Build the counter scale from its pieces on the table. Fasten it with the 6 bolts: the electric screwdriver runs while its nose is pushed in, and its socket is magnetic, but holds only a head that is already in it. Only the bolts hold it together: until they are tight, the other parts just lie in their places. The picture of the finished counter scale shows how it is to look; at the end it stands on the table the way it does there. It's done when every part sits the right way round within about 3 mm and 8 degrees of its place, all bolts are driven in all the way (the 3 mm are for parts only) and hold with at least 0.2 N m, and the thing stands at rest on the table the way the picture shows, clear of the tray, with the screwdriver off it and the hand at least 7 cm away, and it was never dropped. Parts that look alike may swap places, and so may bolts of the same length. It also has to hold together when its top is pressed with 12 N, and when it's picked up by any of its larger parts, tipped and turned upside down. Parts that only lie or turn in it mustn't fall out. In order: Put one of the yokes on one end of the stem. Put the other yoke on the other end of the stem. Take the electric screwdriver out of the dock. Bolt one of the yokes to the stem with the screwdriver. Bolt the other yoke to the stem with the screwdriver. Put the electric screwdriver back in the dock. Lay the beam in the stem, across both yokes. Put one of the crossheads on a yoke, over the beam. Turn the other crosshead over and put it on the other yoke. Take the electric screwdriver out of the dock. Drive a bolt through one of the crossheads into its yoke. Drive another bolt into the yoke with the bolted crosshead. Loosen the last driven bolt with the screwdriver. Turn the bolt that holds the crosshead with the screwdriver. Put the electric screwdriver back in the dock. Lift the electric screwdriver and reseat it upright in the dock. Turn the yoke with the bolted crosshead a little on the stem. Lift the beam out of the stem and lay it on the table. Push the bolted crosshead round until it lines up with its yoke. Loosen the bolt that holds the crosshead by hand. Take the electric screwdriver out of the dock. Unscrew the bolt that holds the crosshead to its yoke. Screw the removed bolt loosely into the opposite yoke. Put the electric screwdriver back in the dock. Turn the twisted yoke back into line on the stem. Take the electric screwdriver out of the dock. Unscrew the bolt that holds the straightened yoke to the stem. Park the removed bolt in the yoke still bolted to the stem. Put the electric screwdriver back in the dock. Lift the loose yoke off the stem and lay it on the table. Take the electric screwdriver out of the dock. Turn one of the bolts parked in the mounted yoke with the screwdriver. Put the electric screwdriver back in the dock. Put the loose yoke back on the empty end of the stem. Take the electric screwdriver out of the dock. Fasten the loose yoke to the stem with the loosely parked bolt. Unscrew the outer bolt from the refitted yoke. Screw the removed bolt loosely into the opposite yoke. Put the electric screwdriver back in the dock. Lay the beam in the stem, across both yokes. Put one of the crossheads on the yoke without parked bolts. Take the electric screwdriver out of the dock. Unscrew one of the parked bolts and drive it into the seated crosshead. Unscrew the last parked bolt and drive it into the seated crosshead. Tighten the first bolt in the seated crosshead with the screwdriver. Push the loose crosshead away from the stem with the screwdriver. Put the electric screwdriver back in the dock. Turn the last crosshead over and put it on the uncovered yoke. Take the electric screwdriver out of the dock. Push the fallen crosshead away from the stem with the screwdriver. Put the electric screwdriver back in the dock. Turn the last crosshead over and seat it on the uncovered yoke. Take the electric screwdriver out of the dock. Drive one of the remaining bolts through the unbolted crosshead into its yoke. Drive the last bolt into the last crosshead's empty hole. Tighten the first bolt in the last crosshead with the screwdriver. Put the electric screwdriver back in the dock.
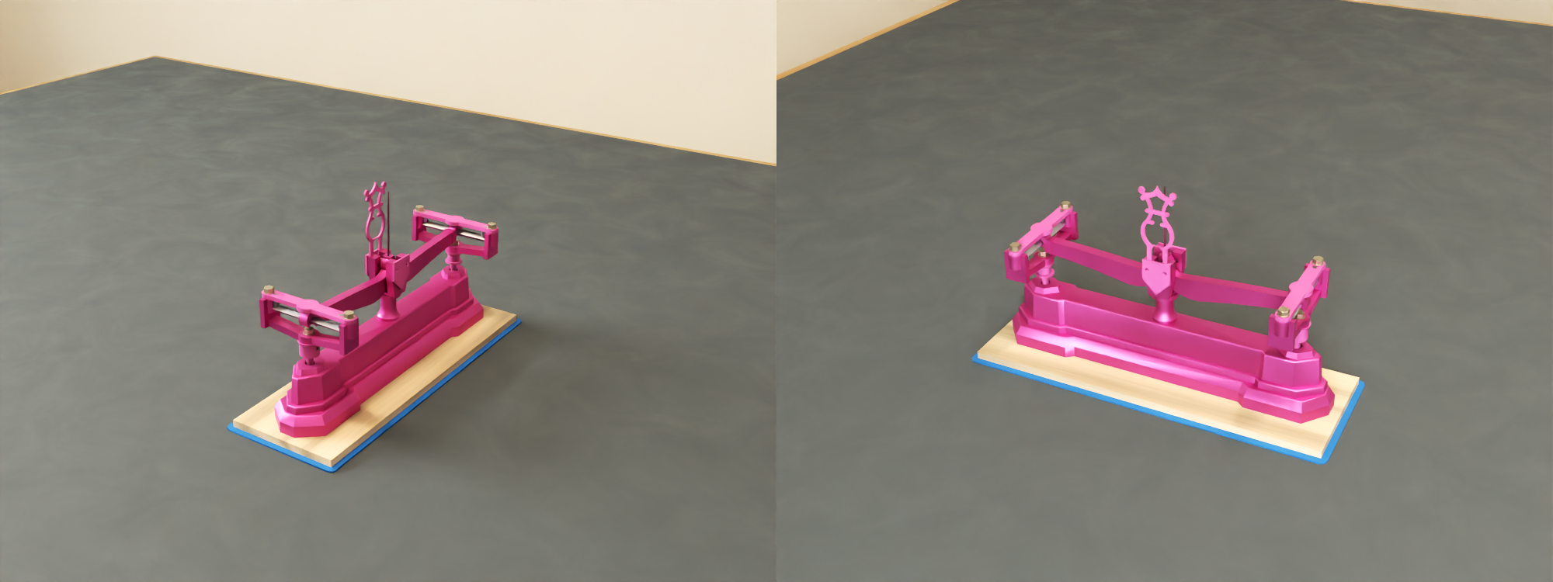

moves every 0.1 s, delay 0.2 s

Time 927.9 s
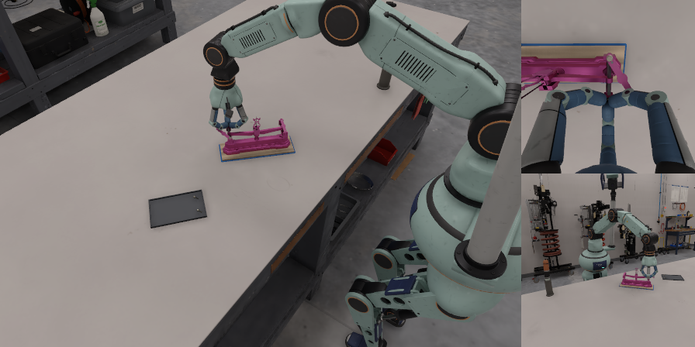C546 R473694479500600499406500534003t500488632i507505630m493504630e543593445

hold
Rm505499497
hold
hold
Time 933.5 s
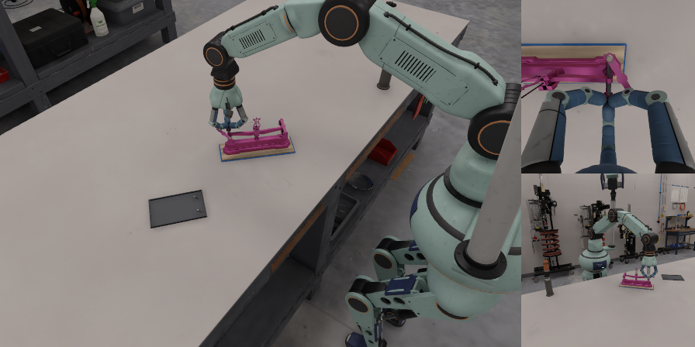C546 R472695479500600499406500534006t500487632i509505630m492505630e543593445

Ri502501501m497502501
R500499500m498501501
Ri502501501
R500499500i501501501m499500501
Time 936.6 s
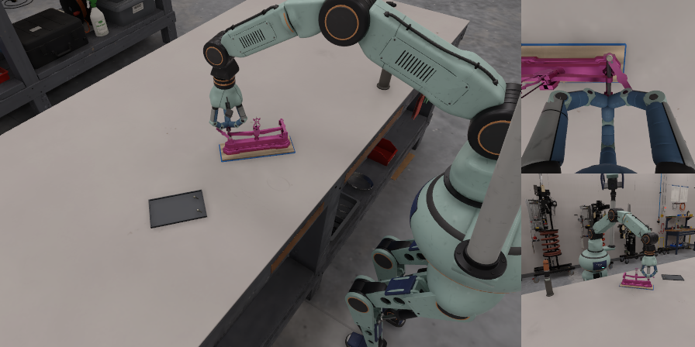C546 R472694479500600499406500534000t500492630i506503630m494503629e543593445

Ri494497496
hold
hold
Rt500505497
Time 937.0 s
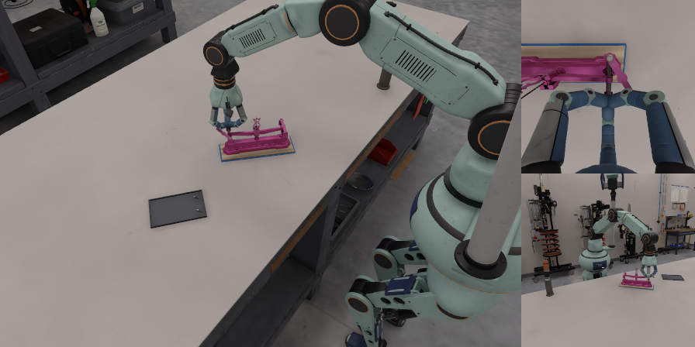C546 R473694479500600499406500534000t500492631i506503630m494503630e543593445

hold
hold
hold
hold
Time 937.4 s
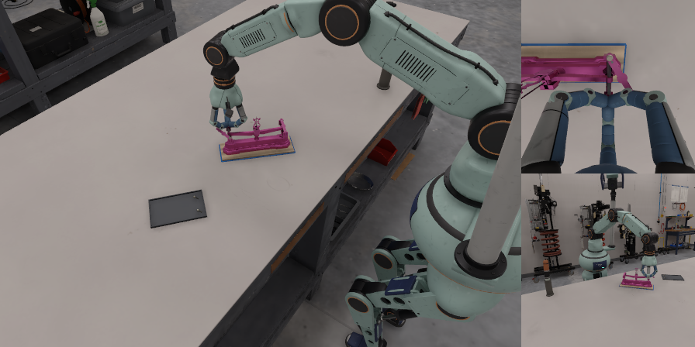C546 R473694479500600499406500534000t500492631i506503630m494503630e543593445

hold
hold
hold
hold
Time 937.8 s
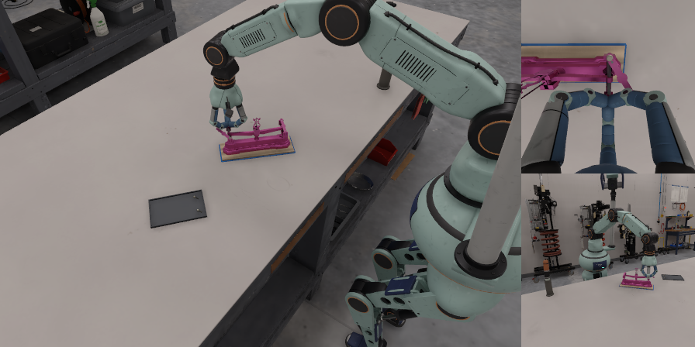C546 R473694479500600499406500534000t500492631i506503630m494503630e543593445

hold
hold
hold
hold
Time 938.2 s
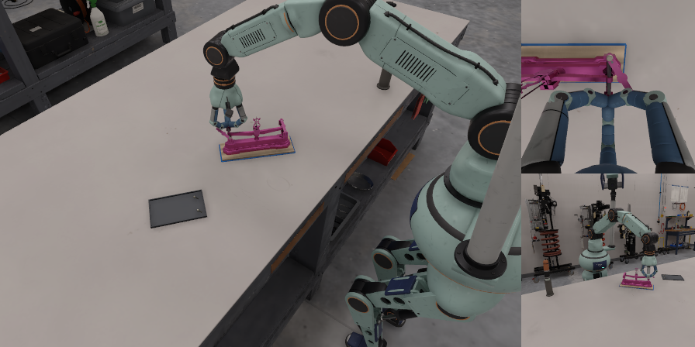C546 R473694479500600499406500534000t500492631i506503630m494503630e543593445

hold
hold
hold
hold
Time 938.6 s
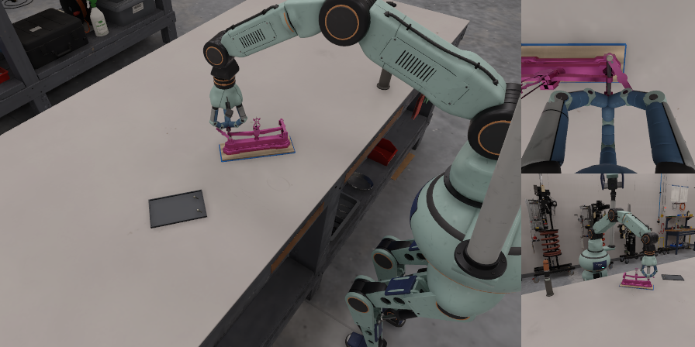C546 R473694479500600499406500534000t500492631i506503630m494503630e543593445

hold
hold
hold
hold
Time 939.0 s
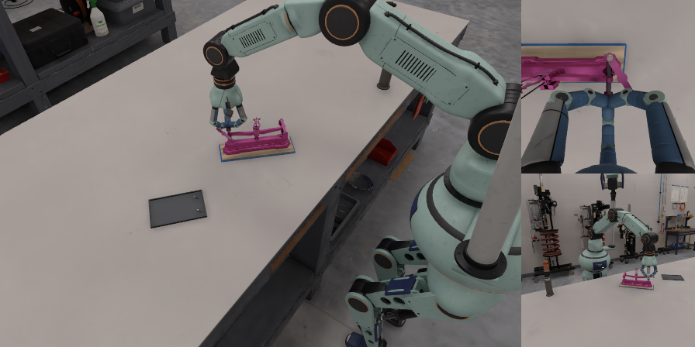C546 R473694479500600499406500534000t500492631i506503630m494503630e543593445

hold
hold
hold
hold
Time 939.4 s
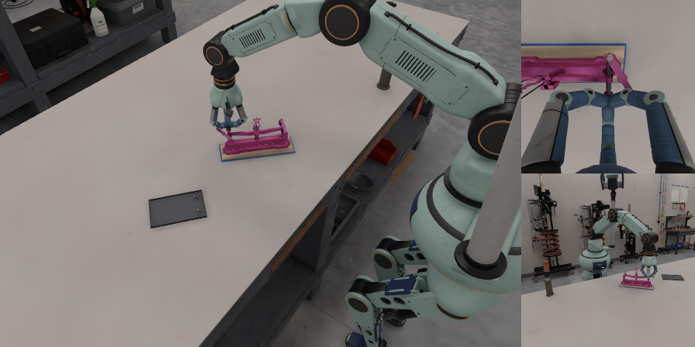C546 R473694479500600499406500534000t500492631i506503630m494503630e543593445

hold
hold
hold
hold
